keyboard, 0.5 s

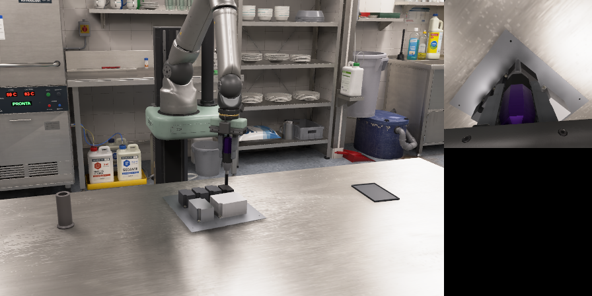R 25 447 1420, -2 100 -5, 94 0 -35, 31. Base. Camera 595, 0 29 96, 100 -2 0

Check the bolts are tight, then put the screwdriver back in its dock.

> d1 r8 x31
